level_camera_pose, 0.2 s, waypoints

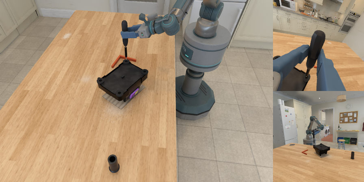R -56 531 903, -87 35 36, 38 0 92, 28. Base. Camera 858, 0 74 67, 100 0 0
R486633476413535536538500592028 B500500500

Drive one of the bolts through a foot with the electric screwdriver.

R486635476413535536538500592015
